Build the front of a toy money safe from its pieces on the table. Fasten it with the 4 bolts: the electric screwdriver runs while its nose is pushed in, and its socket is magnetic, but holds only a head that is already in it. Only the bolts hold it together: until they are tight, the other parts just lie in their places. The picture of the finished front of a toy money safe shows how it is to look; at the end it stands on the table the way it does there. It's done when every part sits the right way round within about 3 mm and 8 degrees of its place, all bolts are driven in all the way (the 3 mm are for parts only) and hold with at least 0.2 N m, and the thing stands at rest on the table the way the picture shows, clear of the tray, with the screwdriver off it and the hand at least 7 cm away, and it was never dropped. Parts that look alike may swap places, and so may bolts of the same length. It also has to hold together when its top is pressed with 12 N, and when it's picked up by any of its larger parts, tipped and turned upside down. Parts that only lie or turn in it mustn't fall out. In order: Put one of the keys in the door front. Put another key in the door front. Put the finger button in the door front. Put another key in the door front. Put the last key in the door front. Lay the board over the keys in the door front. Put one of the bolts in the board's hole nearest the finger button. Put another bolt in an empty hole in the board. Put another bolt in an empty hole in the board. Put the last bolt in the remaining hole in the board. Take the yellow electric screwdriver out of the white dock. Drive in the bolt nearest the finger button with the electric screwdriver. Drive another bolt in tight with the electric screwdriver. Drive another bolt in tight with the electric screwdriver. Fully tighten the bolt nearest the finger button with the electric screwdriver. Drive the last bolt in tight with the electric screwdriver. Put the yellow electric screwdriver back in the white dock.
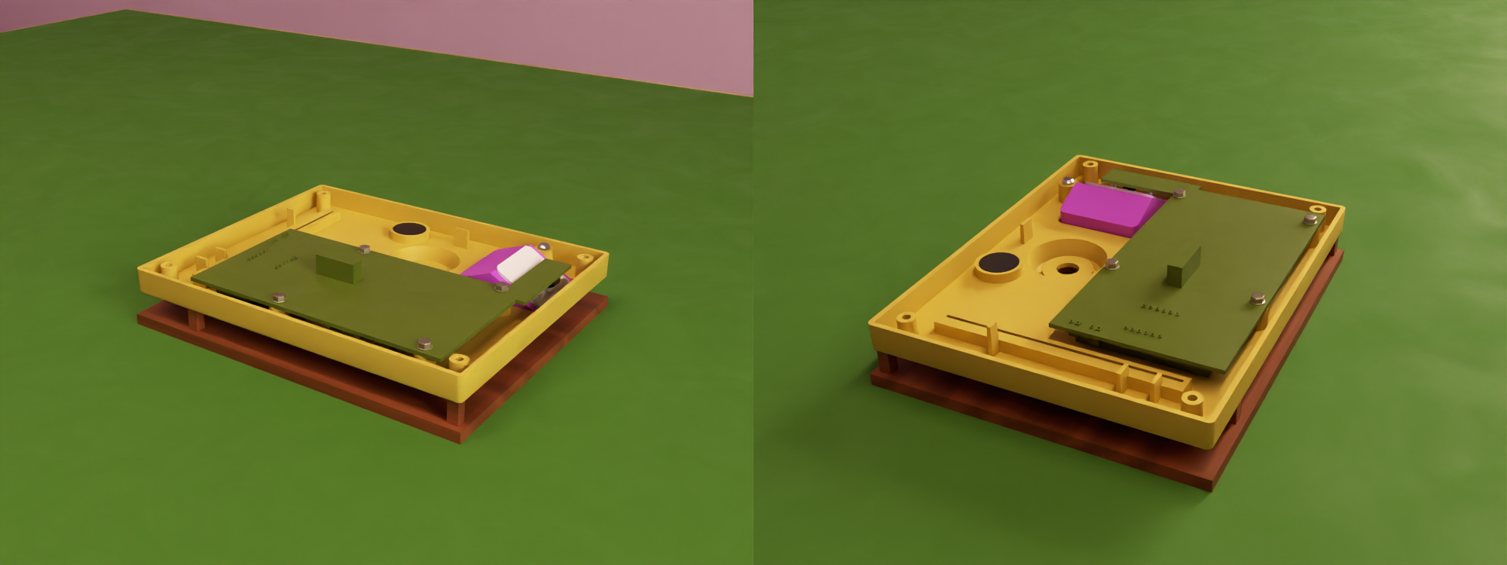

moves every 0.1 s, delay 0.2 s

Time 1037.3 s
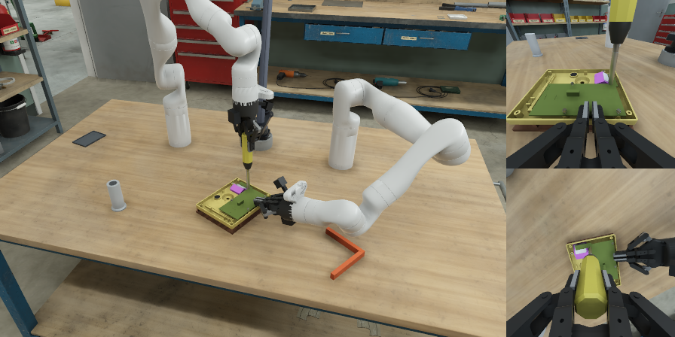C533 R495654513502600501561499421031e432543551 L503692491427530562565501576004e623626466

hold
hold
hold
hold
hold
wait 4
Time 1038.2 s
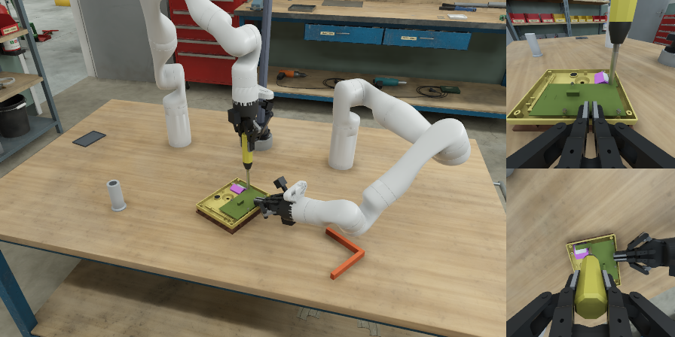C533 R495654513502600501561499421031e432543551 L503692491427530562565501576004e623626466

hold
hold
hold
hold
hold
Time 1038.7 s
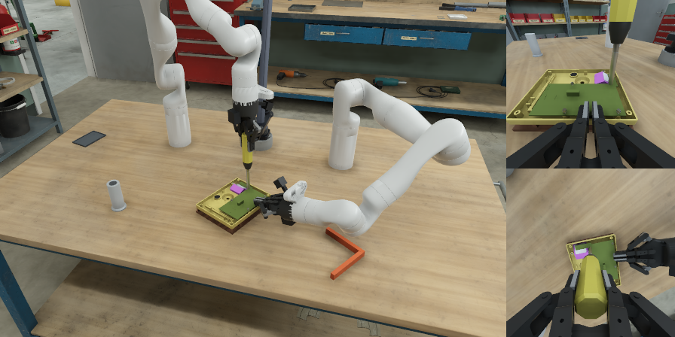C533 R495654513502600501561499421031e432543551 L503692491427530562565501576004e623626466

hold
hold
hold
hold
hold
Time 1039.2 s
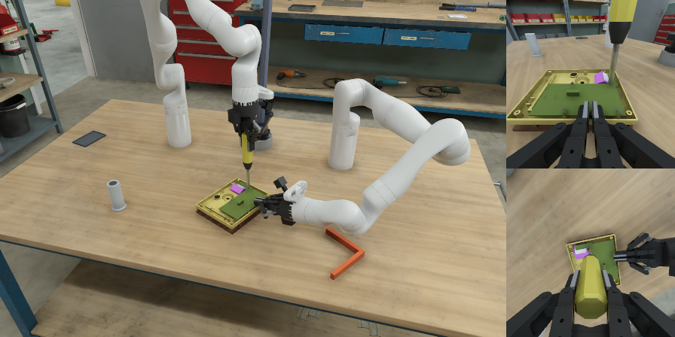C533 R495654513502600501561499421031e432543551 L503692491427530562565501576004e623626466

hold
hold
hold
hold
hold
